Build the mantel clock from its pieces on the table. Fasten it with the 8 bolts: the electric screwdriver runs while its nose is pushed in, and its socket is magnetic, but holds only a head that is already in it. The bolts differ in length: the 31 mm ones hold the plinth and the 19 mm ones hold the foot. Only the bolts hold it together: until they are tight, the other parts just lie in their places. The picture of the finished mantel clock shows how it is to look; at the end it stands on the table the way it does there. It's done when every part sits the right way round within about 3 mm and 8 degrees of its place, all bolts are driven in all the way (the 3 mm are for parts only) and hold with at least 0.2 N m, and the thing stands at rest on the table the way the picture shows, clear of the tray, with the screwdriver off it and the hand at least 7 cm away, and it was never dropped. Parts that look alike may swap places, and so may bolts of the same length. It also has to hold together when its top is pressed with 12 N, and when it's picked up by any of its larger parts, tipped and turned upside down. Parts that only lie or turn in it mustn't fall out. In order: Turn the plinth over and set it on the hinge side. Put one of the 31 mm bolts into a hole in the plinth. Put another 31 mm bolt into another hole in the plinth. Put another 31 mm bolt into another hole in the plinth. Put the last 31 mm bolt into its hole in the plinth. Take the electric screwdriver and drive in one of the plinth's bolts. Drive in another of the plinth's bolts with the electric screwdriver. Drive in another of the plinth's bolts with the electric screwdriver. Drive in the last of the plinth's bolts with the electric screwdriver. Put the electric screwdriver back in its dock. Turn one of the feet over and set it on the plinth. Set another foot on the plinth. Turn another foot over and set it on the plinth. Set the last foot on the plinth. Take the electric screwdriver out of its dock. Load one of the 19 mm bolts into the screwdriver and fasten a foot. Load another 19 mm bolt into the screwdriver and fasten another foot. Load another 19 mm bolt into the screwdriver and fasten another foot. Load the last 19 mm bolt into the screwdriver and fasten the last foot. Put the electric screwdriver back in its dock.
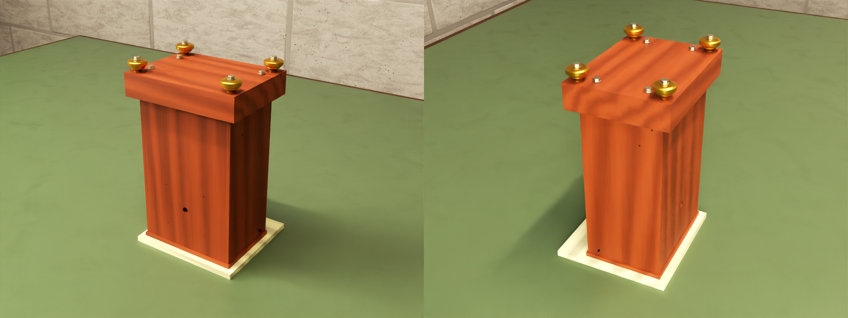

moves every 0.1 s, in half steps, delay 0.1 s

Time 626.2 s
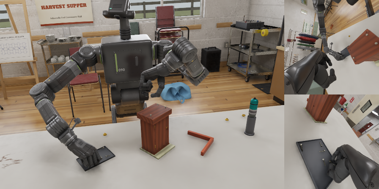C524 R438668440511599496592488464003t517534606i518560608m506543574r490540566l478539559e368611512 L502592443472586457584500446003t518466606i518440608m506456574r490460566l478461560e562591505

hold
Rt500498502
hold
Rt500500501
Rt500502500i500498499
Rt500504498i500496498m500500497r500500497l501501498
R501502503t501505498i501494498
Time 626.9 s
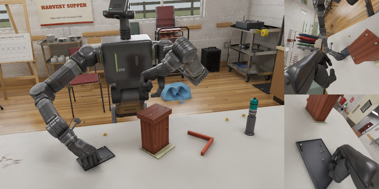C524 R438668440511599495592488464001t518535605i518559607m506543574r490540566l478539559e368611512 L502593443472586457584500446003t518466606i518440608m506456574r490460566l478461560e562591505

R501496503m500500497r500500497l501501497
R501496503t500503499m500500497r500500497
R502502501t500503500i500498500m500500497r500500497l500500498
R502504501i500498500m500500497r500500497l500500498
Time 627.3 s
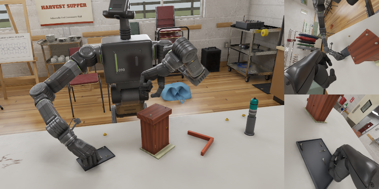C524 R438668440511599496592488464000t518540604i519555606m506543569r490540562l479540556e368611512 L502593443472586457584500446003t518466606i518440608m506456574r490460566l478461560e562591505

Rt500503500i500498500m500500497r500500497l500500498
Rt500502500m500500497l500501498
Rt500503499i500497499m500500497r500501498l500501498
R501504503r500501498l500501498
